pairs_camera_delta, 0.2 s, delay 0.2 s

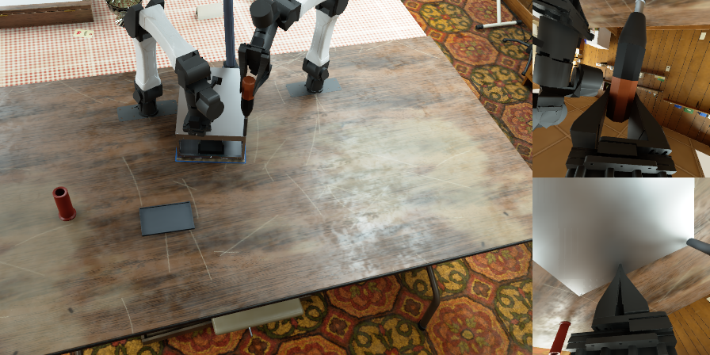R -175 -149 1615, 4 65 76, 98 13 -16, 0. L -50 -238 1477, -29 90 -32, 96 27 -11, 34. Camera 2071, 9 -62 -78

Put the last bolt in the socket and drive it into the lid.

R: position x=+0 y=+0 z=+0 | L: position x=-1 y=+0 z=+0 rotation rx=-0.8 ry=+5.8 rz=+7.4 grip=-11
